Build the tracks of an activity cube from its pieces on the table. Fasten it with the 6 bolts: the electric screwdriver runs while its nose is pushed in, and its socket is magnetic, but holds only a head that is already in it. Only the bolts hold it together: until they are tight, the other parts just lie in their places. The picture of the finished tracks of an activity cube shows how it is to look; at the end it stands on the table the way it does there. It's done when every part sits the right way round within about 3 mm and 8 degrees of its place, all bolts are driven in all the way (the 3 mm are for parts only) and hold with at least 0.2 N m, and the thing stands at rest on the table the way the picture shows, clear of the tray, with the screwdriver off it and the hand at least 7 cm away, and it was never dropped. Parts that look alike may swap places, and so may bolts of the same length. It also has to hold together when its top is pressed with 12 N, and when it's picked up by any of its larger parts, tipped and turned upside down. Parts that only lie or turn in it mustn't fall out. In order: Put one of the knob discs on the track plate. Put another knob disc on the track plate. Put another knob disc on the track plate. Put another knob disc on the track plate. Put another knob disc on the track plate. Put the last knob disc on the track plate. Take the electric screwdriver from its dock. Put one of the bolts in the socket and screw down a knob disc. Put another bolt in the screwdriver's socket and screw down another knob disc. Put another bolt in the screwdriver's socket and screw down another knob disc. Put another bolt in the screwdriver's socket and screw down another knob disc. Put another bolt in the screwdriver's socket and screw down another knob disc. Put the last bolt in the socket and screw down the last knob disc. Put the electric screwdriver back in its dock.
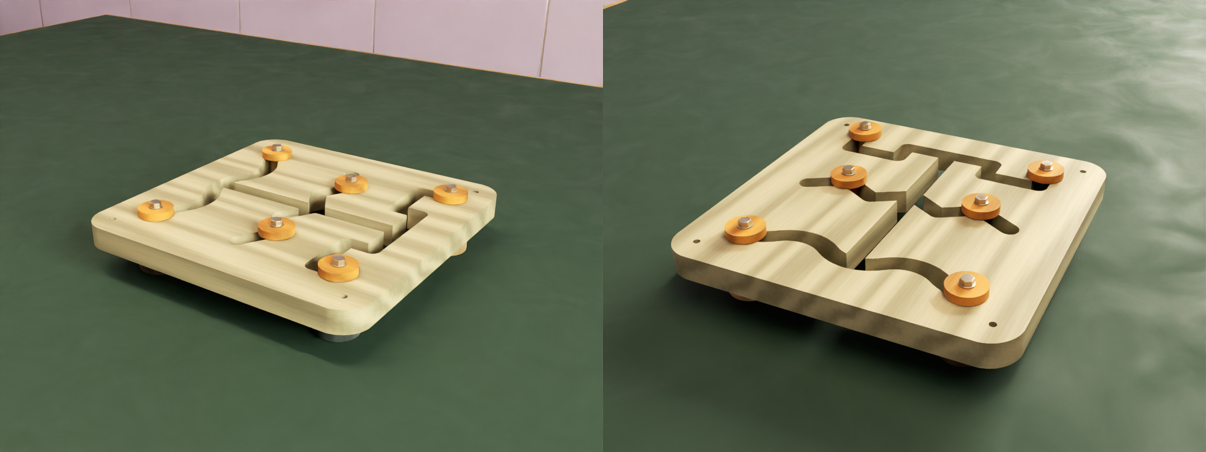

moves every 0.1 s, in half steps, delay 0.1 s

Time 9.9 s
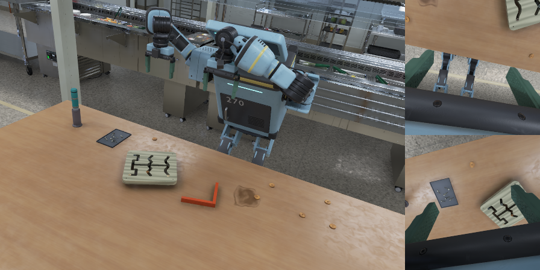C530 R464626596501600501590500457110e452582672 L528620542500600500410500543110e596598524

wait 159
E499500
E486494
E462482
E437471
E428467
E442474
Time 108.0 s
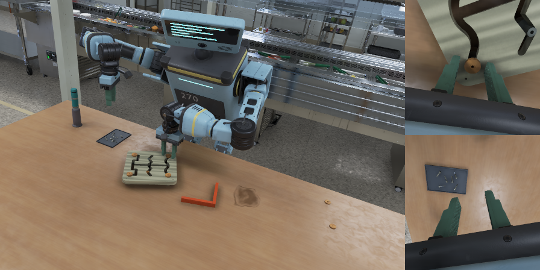C530 R417650562501600499490500400038e381603629 L483700544500600500410500543038e553645512

hold
hold
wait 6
L500498500
L500486500
L508474498
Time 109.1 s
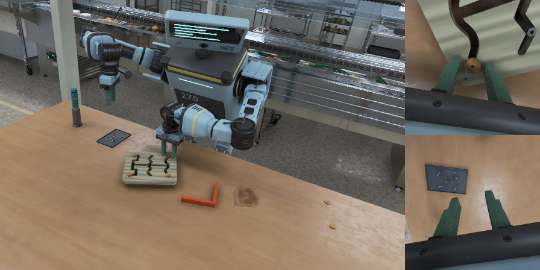C530 R417650562501600499490500400038e381603629 L483700544500600500410500543038e553644512

L536468492
L564470486
L586480478
L596490472e602486490
L602496470
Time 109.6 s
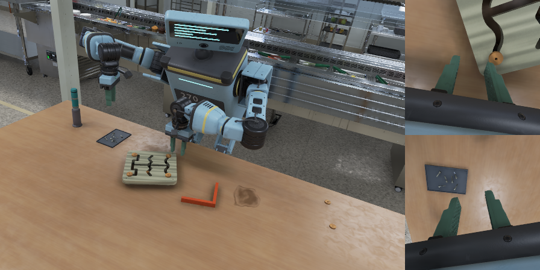C530 R417650562501600499490499400038e381603629 L498693541500600499410500543038e572641509

L602498472
L602500472
L600502472
L602502474e616484536
L600500476
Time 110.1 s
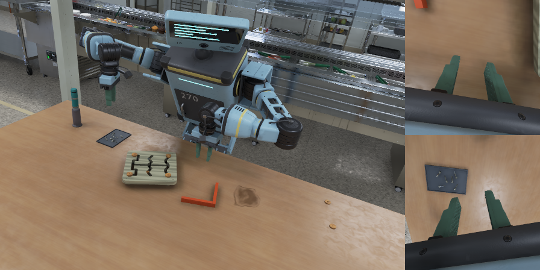C530 R417650562501600499490499400038e381603629 L526693533499600500410500543038e604638514

L602500476
L604502476
L604500474
L604498474
L602498474
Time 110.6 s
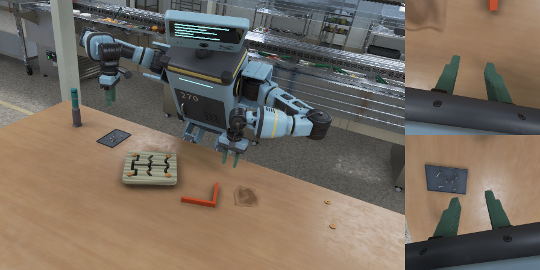C530 R417650562501600499490499400038e381603629 L554692526499600500410500543038e634633534

L604500472
L602502472
L600502472
L598500474
L598500474e532486574
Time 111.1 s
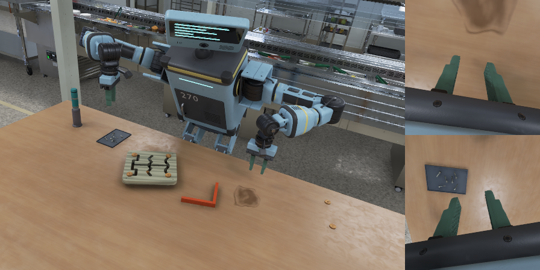C530 R417650562501600499490499400038e381603629 L582693519499600500410500543038e650626558

L600498474
R500500500 L604498474
L608500474
L610500474e510494546
L608500472
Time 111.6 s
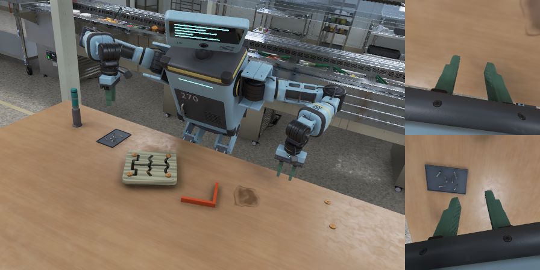C530 R417650562501600499490499400038e381603629 L610692512499600500410499543038e655623575

L606500472
L608500472
L608502474e502504508
L602510478
L586522482
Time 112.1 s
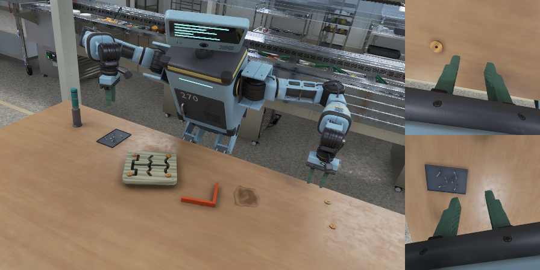C530 R417650562501600499490499400038e381602629 L639693504499600500410499543038e656623579

L564540486
L540550488
L518546492
L504534496
L500516498
